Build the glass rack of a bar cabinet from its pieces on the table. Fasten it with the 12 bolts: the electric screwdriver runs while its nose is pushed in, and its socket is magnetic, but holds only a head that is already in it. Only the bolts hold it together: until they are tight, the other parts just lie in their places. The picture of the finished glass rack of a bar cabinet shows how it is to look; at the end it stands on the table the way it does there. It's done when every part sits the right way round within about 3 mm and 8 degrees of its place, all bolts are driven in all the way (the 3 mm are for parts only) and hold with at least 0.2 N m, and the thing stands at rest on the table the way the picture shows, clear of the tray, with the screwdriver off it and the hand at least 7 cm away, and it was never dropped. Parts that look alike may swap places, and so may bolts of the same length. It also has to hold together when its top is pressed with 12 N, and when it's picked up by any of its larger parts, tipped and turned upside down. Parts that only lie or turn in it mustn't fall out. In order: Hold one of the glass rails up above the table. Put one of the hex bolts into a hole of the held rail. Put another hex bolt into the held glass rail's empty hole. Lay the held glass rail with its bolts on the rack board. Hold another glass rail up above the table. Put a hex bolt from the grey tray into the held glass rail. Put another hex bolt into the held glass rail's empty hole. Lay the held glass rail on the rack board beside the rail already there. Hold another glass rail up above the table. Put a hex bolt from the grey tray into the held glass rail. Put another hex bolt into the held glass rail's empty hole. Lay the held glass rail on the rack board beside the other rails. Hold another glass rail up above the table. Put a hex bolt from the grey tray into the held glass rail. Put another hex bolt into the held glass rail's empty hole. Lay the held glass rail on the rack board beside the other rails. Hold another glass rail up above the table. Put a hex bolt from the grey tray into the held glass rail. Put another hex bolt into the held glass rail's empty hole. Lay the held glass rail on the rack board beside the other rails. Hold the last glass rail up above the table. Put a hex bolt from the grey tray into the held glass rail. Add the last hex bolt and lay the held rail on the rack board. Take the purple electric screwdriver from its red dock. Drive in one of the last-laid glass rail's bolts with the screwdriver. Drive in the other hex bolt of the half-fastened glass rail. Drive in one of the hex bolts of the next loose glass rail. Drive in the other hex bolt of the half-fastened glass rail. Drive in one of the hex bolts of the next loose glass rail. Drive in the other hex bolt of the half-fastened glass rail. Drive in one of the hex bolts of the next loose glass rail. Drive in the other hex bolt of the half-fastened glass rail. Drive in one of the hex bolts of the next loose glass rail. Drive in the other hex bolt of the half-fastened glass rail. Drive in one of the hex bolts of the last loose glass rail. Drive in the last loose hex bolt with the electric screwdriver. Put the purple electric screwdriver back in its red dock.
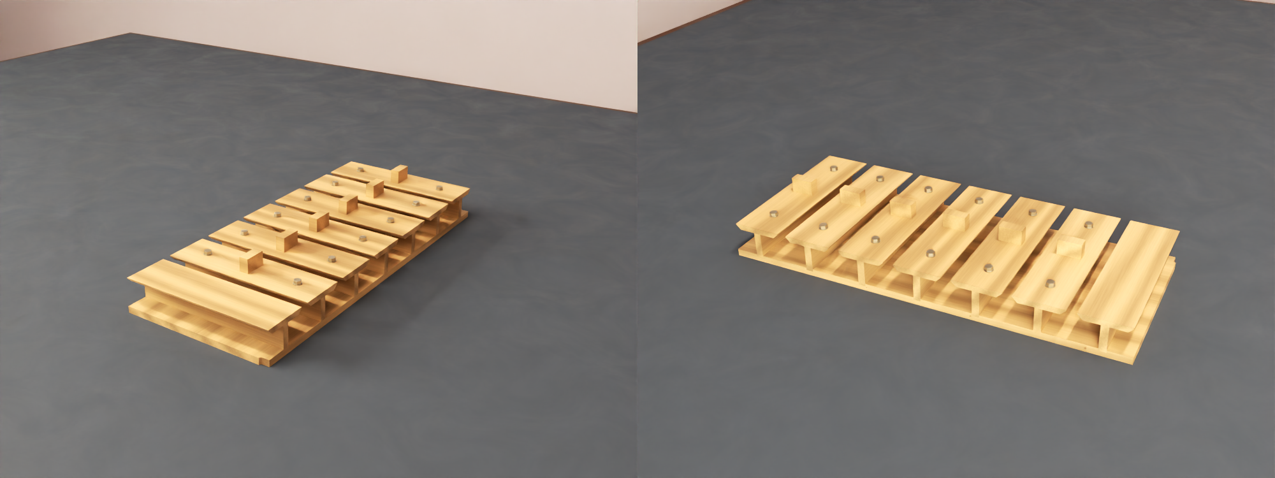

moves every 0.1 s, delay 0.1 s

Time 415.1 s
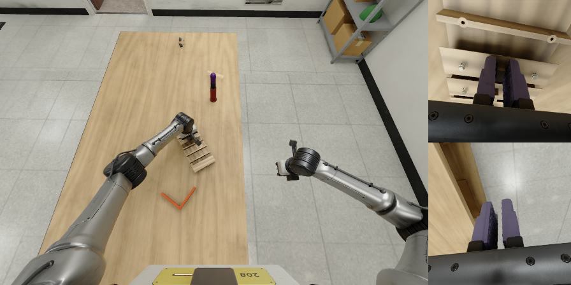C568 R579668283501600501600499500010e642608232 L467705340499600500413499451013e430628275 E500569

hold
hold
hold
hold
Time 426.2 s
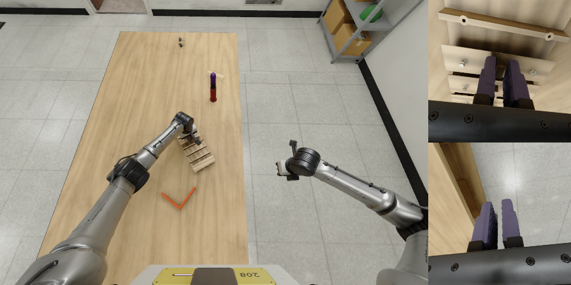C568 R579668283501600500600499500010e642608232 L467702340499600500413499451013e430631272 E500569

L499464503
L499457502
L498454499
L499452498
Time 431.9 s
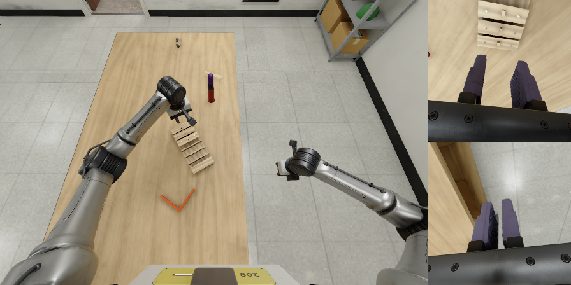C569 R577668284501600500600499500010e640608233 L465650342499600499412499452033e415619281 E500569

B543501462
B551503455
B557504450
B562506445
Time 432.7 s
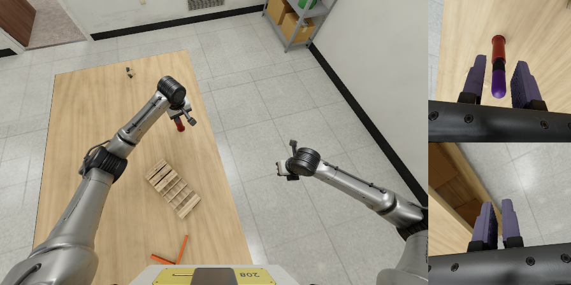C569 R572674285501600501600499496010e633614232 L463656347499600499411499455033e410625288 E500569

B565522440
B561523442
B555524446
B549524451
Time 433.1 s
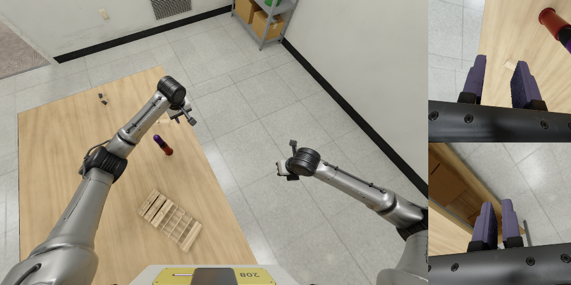C569 R573670281501600501600499495010e633610227 L463651344499600500410499456033e410621285 E500569

B542522457
B534520464
B526517471
B518512479
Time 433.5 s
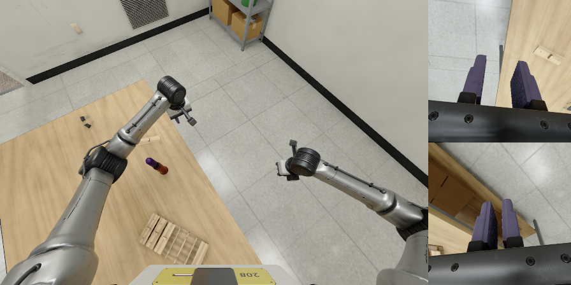C568 R576669284501600501600499498010e638609232 L464651343499600499412499453033e413620282 E500568

B511507488
hold
hold
hold
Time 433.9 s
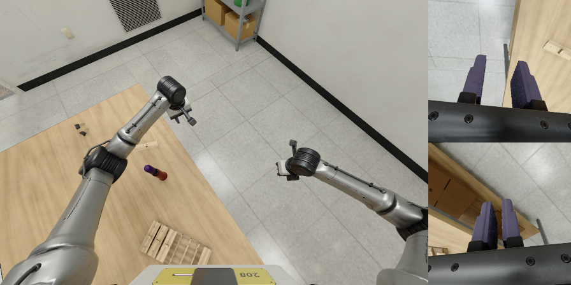C568 R574669282501600501600499500010e637609232 L462651340499600499413499451033e412620278 E500569

hold
hold
hold
hold
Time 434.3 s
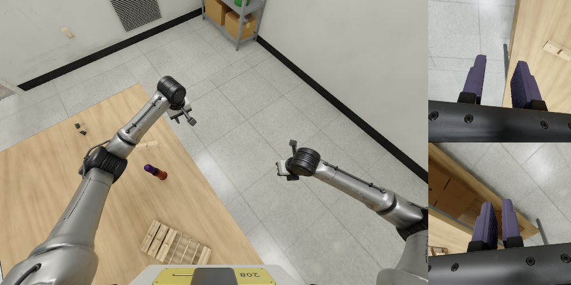C568 R574669282501600500600499500010e637609232 L462651340499600499413499451033e412620278 E500569

hold
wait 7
L495503499
L489507499500501500500
L480513498500502500500
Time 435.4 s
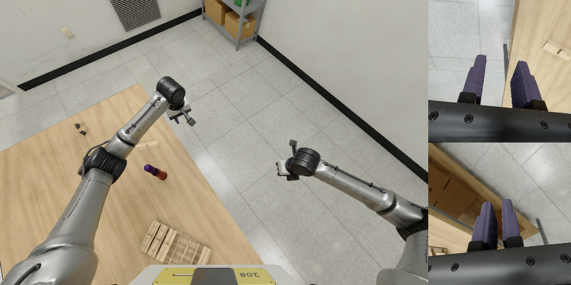C568 R574669283501600501600499500010e637609232 L460652340499600500412499452033e410620277 E500569

L473518496500503500500
L466524494500504500500
L461528493500504500500
L458530493500504500500
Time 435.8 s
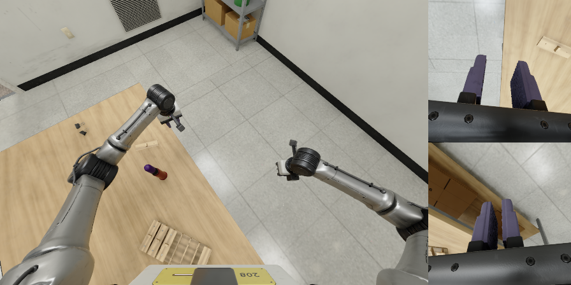C568 R574669283501600500600499500010e637609232 L447662338499600500410499456033e401623271 E500569

L459530494500505499500
L458529495500505499500
L457529494500504500500
L456530493500504500500
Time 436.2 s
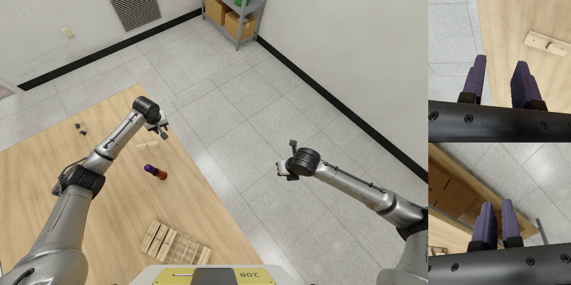C568 R574669283501600501600499500010e637609232 L429674336500600499407500462033e392624263 E500569

L457530493500505500500
L456531493500505500500
L456531493500504500500
L460530494500504500500e490498491
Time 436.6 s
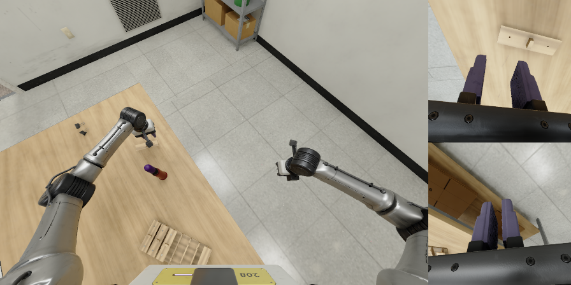C568 R574669283501600501600499500010e637609232 L410687333500600499405500469033e386625256 E500569

L465528495500504500500
L474524496
L482521496500502500500
L491516498
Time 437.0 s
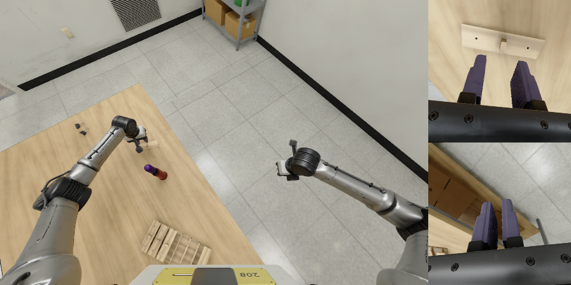C568 R574669282501600500600499500010e637609232 L398698331500600499404500473033e385625255 E500569

L497510500
hold
L501501500
hold
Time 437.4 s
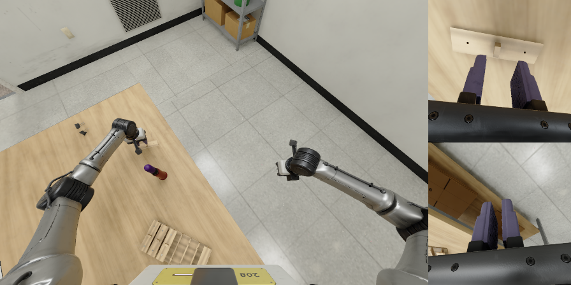C568 R574669283501600500600499500010e637609232 L398700331500600499404500473033e386626255 E500569

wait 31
L500501500500500500496
L500504499
L500508499
L501515500499500501506
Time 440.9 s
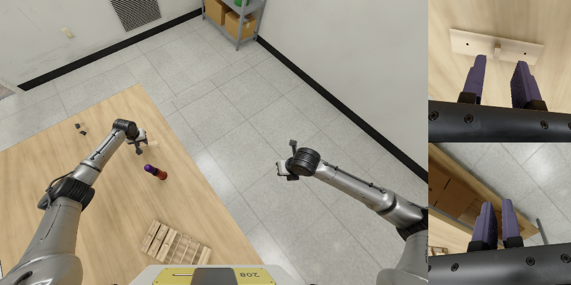C568 R574669283501600500600499500010e637609232 L398702330500600499404500473029e386626255 E500569

L501519500
L502520500
L501517499
L501512500
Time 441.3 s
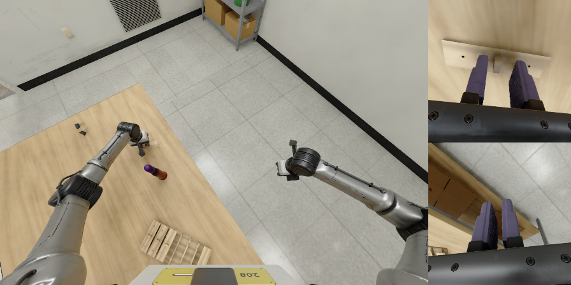C568 R574669282501600500600499500010e637609232 L398710330499600498404499473029e391629257 E500569

L500507501
hold
hold
L500500500500500500470
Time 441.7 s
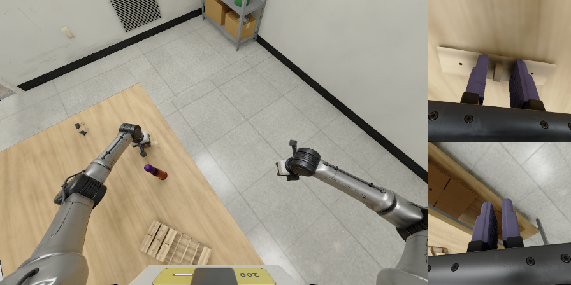C568 R574669283501600500600499500010e637609232 L398712331499600498404499473029e393629258 E500569

hold
hold
hold
hold
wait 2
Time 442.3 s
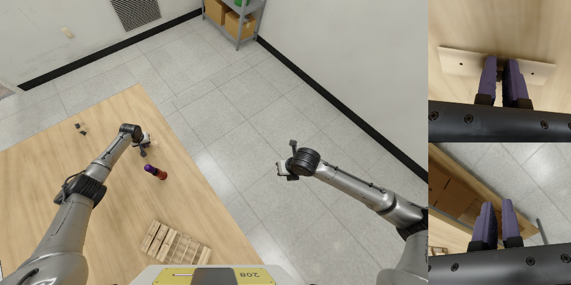C568 R574669283501600500600499500010e637609232 L398712331499600498404499473008e393629258 E500569

hold
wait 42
L500497499
L501493499500501500500
L506487498500506500500
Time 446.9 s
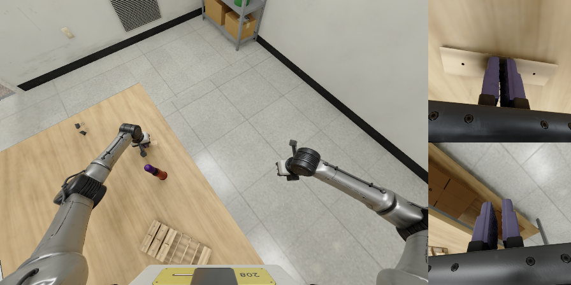C568 R574669283501600500600499500010e637609232 L398711330499600499404499473006e392629257 E500569

L512481497500512500500
L520478494500522500500
L528477491500531499500
L536478489499539499500
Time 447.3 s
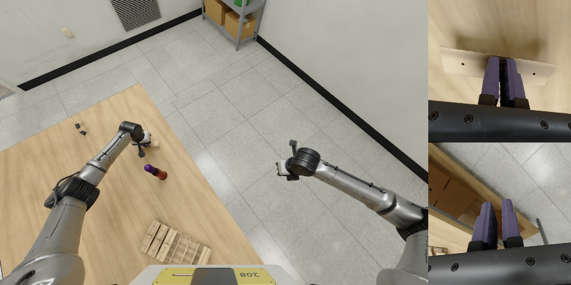C568 R574669283501600500600499500010e637609232 L405703329499600499400499497006e386627254 E500569

L542479489499544499500
L545480489499547499500e497492506
L545481488500547500500
L544481487500547500500
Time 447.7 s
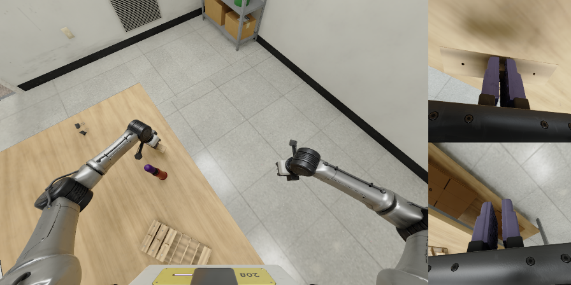C568 R574669283501600500600499500010e637609232 L423694324499600499418500558006e385624256 E500569

L544481486499547499500
L545479486499547499500
L545478486500547500500
L545478486500547500500
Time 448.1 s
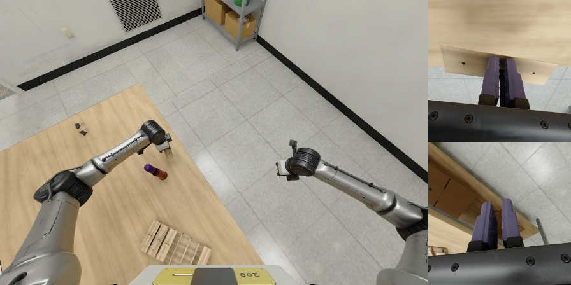C568 R574669283501600500600499500010e637609232 L441686318499600500474500597006e387622261 E500569

L544478486499547500500
L543478487499547499500
L543478486500546499500e516489523
L544478486500546500500
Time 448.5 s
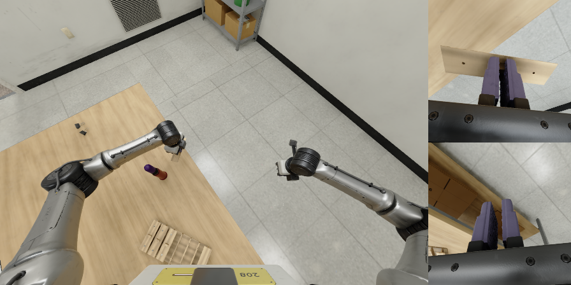C568 R574669283501600500600499500010e637609232 L460676312500600500542500591006e393618269 E500569

L544478486500546500500
L541481488499543500500
L533485489500537500500
L524490492500527499500
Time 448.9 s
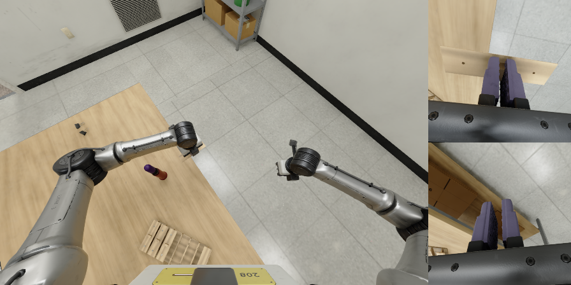C568 R574669283501600500600499500010e637609232 L478668306500600500588500547006e402614278 E500569

L516493493500518499500
L509497496500510500500
hold
hold
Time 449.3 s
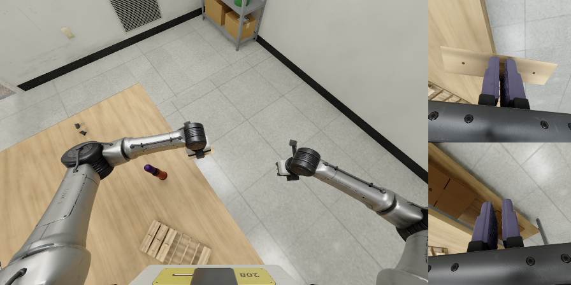C568 R574669283501600500600499500010e637609232 L484665303500600500597499526006e405613280 E500569

hold
hold
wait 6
B500500497
B500500493
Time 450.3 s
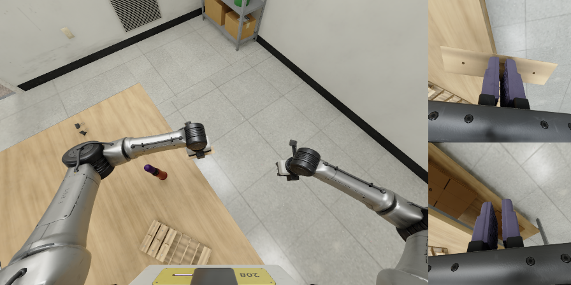C568 R574669282501600500600499500010e637609232 L484665303500600500597500525006e405613280 E500569

B499500488
B499500483
B500499478
B500499474
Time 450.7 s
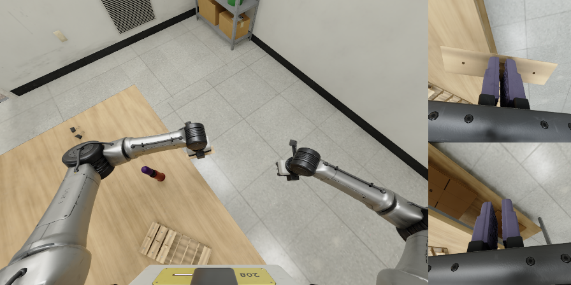C568 R576669281501600500600499498010e638609230 L486666303500600500597500524006e407613282 E500569

L501499501 B499499469
B498499465
B498499460
B498499456
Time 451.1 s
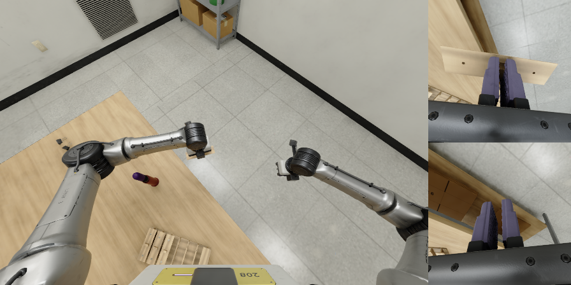C568 R576668281501600500600499499010e638608231 L485664302500600500597500525006e405612279 E500569

B499498452
B499498448
B498498444
B497497441
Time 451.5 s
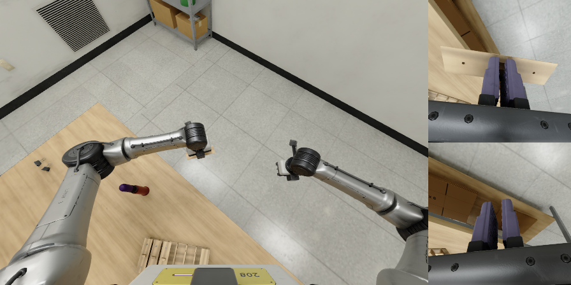C569 R576667278501600501600499498010e637607229 L486664301500600500597500523006e405612277 E500569

B497496437
B497496434
B497496431
B497495428
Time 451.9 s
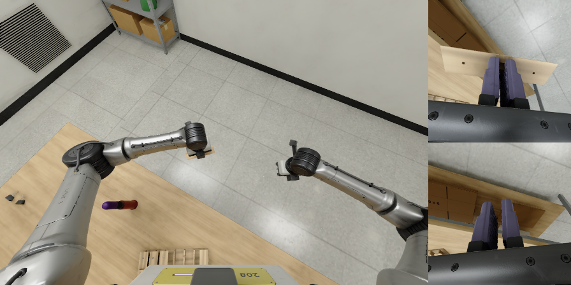C569 R583669277501600501600499495010e643609223 L493666302500600500598500521006e414614283 E500569

B498494425
B498493422
B497493420
B497493418
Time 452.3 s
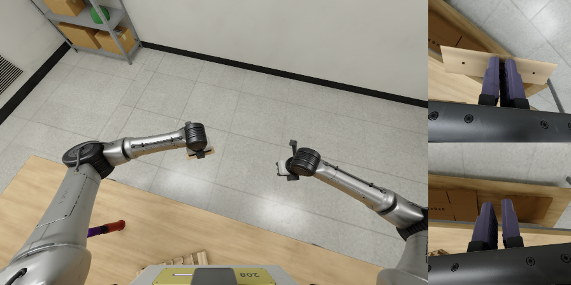C568 R580670278501600501600499495010e640610224 L491666303500600500598500521006e411614284 E500569

B498492416
B499492415
B500491414
B500491412
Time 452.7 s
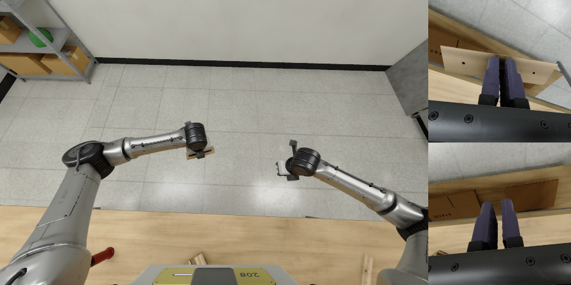C568 R582672274501600501600499493010e641612219 L493669300500600500598500519006e413617283 E500569

B500490411
B501490410
B501490410
B502491410
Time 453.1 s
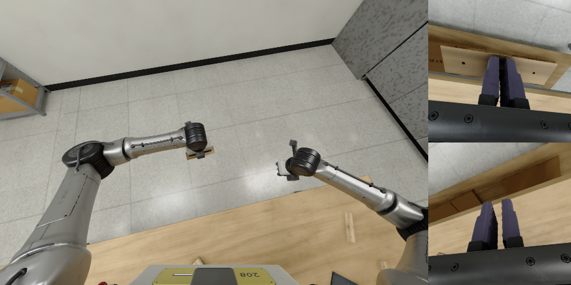C569 R583669278501600501600499493010e642609223 L494665304500600500598500519006e414614286 E500569

B503491411
B503491411
B504491411
B505492412
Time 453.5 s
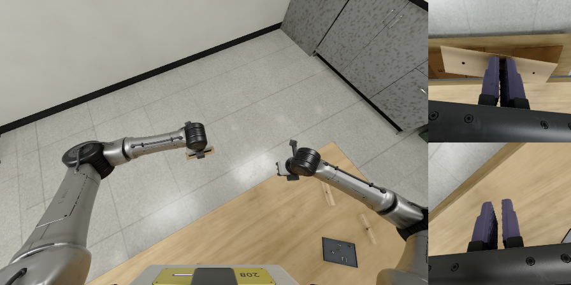C568 R580670277501600500600499493010e639610222 L492666304500600500598500519006e412614287 E500569

B505492413
B505493415
B505494416
B505494418
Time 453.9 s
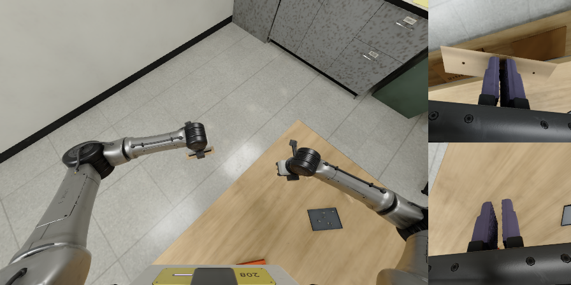C568 R579668278501600501600499494010e638608224 L489664305500600500598500520006e410612286 E500569

B505495420
B505496423
B505496425
B505496428
